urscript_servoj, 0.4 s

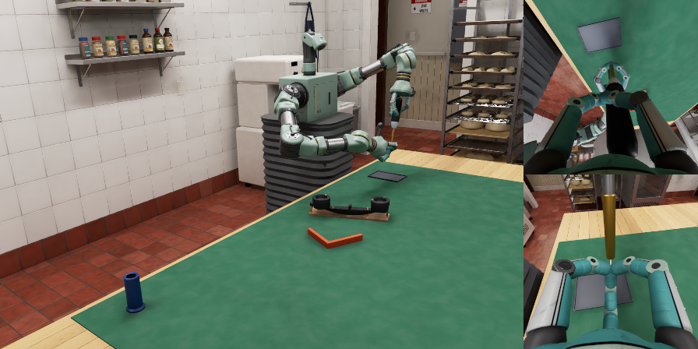R joints 55 51 -68 108 -71 39 -126, 487 -60 134, 16 93 -34, 82 -32 -48, 0, tips 0 -8 132, 7 4 132, -6 4 132. L joints 118 21 -104 95 -81 79 62, 487 -5 282, 1 -33 -95, 96 28 -9, 31, tips 0 -10 136, -7 -18 142, -41 3 143. Torso joints 299. Base. Camera 1328 -1942 671, -62 73 -30, 77 63 -5
servoj([0.9565, 0.8854, -1.1893, 1.8817, -1.2453, 0.6745, -2.1927]) # right
rq_move(255) # right
set_thumb([0.000, -0.008, 0.132]) # right
set_index([0.007, 0.004, 0.132]) # right
set_middle([-0.006, 0.004, 0.132]) # right
servoj([2.0525, 0.3711, -1.8184, 1.6522, -1.4087, 1.3838, 1.0861]) # left
rq_move(200) # left
set_thumb([0.000, -0.010, 0.136]) # left
set_index([-0.007, -0.018, 0.142]) # left
set_middle([-0.041, 0.003, 0.143]) # left
set_torso([0.299])
set_base([0.000, 0.000, 0.0000])

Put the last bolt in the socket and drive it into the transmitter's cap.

set_thumb([0.000, -0.004, 0.129]) # right
set_index([0.003, 0.001, 0.129]) # right
set_middle([-0.002, 0.002, 0.129]) # right
servoj([2.0241, 0.3574, -1.8005, 1.5852, -1.4026, 1.4389, 0.6723]) # left
rq_move(226) # left
set_thumb([0.000, -0.017, 0.130]) # left
set_index([-0.027, 0.015, 0.114]) # left
set_middle([0.003, 0.001, 0.128]) # left
set_base([0.000, 0.000, -0.0001])
